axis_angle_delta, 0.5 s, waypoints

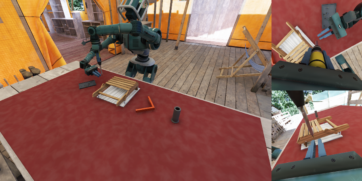R 495 -83 104, 1 97 -26, 100 -2 -3, 10. L 484 -50 252, 1 0 -100, -73 -68 -1, 34. Base. Camera 1087 734 598, -67 -48 -57, -57 82 -2

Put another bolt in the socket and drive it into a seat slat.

right position: 3.6 -4.1 -2.7; rotation: -0.95 0.25 -0.17 40.6
left position: -5.9 5.8 -1.0; rotation: 0.05 -0.03 1.00 1.4; gripper: 0.0
base: 0.0 0.0 0.0
